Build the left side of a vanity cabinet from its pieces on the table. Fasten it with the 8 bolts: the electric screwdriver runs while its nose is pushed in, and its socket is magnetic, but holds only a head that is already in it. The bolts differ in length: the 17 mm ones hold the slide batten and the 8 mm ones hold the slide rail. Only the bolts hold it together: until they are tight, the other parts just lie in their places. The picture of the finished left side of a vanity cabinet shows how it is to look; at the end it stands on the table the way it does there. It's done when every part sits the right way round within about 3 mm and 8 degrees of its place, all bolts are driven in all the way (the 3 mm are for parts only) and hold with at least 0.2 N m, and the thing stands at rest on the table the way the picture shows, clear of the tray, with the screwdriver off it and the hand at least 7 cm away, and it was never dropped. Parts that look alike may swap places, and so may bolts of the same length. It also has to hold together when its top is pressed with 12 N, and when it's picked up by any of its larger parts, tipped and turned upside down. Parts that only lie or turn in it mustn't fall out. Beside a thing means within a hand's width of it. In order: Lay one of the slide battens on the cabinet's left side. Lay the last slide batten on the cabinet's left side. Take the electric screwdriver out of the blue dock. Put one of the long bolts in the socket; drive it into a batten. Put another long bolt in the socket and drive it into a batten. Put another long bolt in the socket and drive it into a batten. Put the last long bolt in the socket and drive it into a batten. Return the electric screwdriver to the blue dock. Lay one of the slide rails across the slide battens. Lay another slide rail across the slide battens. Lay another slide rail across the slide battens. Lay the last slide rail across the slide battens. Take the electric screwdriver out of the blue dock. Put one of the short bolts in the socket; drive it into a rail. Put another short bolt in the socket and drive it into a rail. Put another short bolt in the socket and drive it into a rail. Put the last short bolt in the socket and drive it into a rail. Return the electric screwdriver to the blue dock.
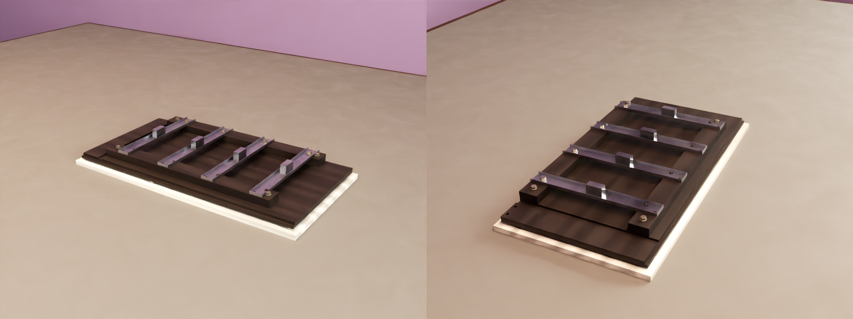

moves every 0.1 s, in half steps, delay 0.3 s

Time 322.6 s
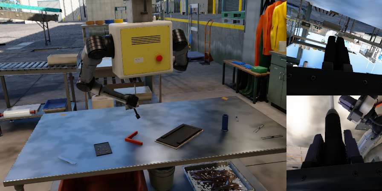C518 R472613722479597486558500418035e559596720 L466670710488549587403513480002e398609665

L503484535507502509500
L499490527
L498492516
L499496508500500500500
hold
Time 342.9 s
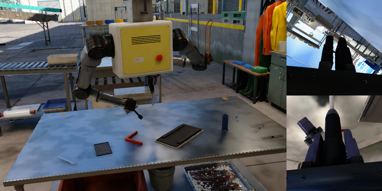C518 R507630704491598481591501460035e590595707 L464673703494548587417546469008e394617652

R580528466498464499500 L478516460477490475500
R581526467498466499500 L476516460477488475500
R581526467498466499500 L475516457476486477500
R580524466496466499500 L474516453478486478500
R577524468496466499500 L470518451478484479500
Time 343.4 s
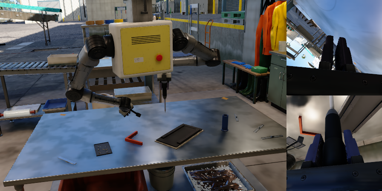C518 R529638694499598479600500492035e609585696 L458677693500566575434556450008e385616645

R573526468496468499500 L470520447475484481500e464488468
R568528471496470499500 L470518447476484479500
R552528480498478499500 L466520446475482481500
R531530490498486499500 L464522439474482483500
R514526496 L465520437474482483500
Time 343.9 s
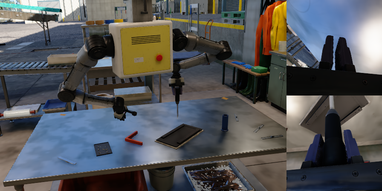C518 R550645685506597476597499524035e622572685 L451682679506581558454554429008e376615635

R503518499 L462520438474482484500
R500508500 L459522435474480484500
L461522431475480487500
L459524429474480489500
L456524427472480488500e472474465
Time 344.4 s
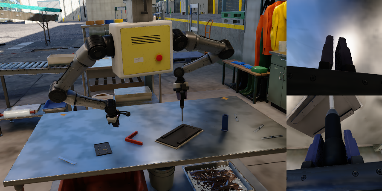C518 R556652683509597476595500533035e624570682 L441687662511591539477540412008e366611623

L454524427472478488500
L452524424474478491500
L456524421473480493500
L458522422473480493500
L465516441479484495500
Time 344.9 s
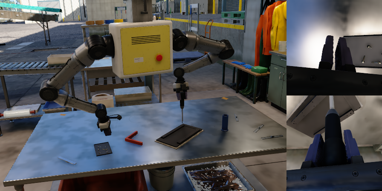C518 R556652683509597476595500532035e624571682 L429694643516597518500518402008e358604612

L476510460486490497500
L488506479
L498502493498498499500
L500500500
hold
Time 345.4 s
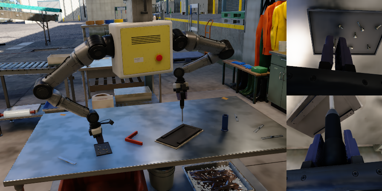C518 R556652683509597476595500532035e624571682 L420698626519598502514500401008e354599604

hold
hold
hold
hold
hold
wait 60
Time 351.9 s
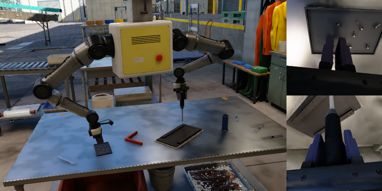C518 R556652683509597476595500532035e624571682 L420698626520598502515499401008e354599603

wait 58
R500502500
R499504497
R499508496
R499510496
R499508497
R500506500
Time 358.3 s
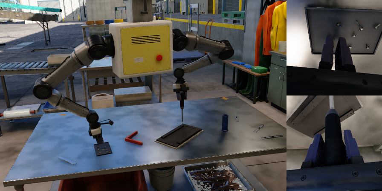C518 R556653683509597476595500532035e624571682 L420698626520598502515499401008e354599603

R502506501
R502506501
R500506500
R500506500
R500506500
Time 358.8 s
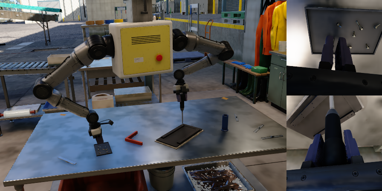C518 R556656682509597476595500532035e623573682 L420698626520598502515499401008e354599603

R500504500
R500504500
hold
R499502502
hold
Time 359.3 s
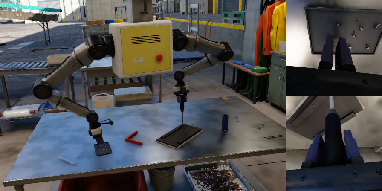C518 R556658682509597476595500532035e623574682 L420698626520598502515499401008e354599603

hold
R500502500
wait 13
R500504500
hold
R500506500
hold
R500506500
hold
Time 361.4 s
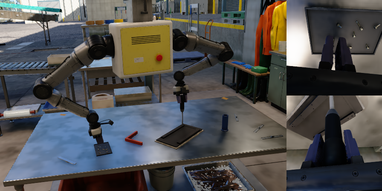C518 R556658682509597476595500532035e623574682 L420698626520598502515499401008e354599603

hold
hold
R500506500
hold
hold
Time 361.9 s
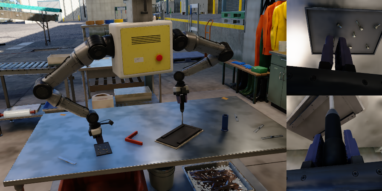C518 R556658682509597476595500532035e623574682 L420698626520598502515499401008e354599603

hold
hold
hold
hold
hold
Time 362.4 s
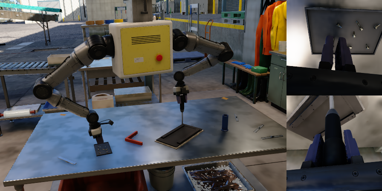C518 R556659682509597476595500532035e623574682 L420698626520598502515499401008e354599603

R500506500
hold
hold
hold
hold
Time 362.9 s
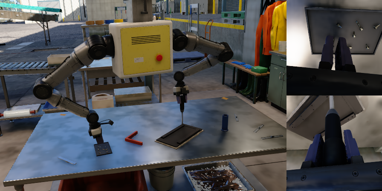C518 R556659682509597476595500532035e623575682 L420698626520598502515499401008e354599603

hold
hold
R500506500
hold
hold
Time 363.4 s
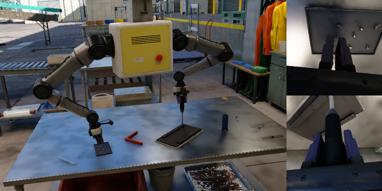C518 R556659682509597476595500532035e623575682 L420698626520598502515499401008e354599603

hold
hold
R501506498
hold
hold
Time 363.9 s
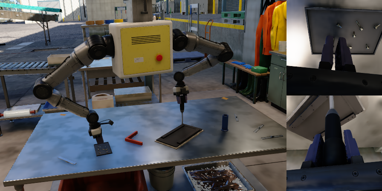C518 R556659682509597476595500532035e622575682 L420698626520598502515499401008e354599603

hold
hold
hold
hold
hold
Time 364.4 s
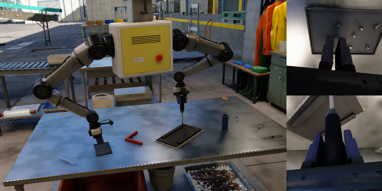C518 R556659682508597476595500532035e622575682 L420698626520598502515499401008e354599603

hold
R500506500
hold
hold
hold
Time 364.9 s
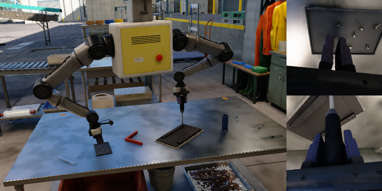C518 R556659682508597476595500532035e622575682 L420698626520598502515499401008e354599603

hold
hold
hold
hold
R500506500
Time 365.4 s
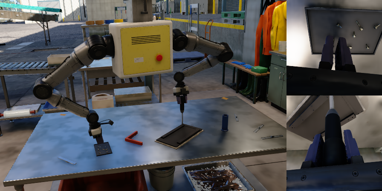C518 R556660682509597476595500532035e622575682 L420698626520598502515499401008e354599603

hold
hold
hold
hold
hold
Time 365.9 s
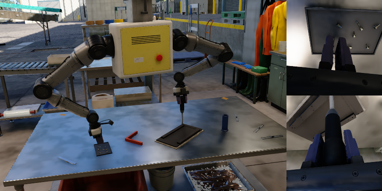C518 R556660682509597476595500532035e622575682 L420698626520598502515499401008e354599603

hold
R501506498
hold
hold
hold
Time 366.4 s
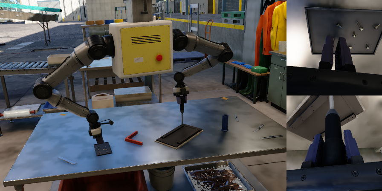C518 R556660682509597476595500532035e622575682 L420698626520598502515499401008e354599603

hold
hold
hold
hold
hold
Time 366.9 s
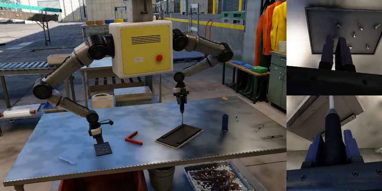C518 R556660682508597476595500532035e622575682 L420698626520598502515499401008e354599603

R500506500
hold
hold
hold
hold
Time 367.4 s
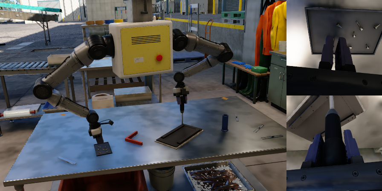C518 R556660682509597476595500533035e622575682 L420698626520598502515499401008e354599603

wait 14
R502502501499500502500
R506500502499500504500
R516500503496496511500
R529500508493492521500
R537502511491492526500
R538506511490496528500
R538506511491500526500
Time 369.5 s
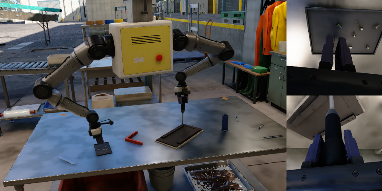C518 R559660683503596474594507534035e624572682 L420698626520598502515499401008e354599603

R537508511491500525500
R534506512492500523500
R532506511493500521500
R523502508495500513500
R511496506497500508500
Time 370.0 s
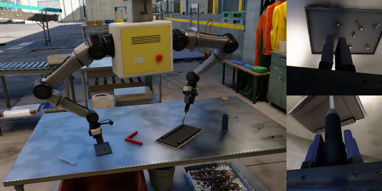C518 R569662687478591465587535535035e628560678 L420698626520598502515499401008e354599603

R505488504
R501482503
R500486500
R500494500
hold
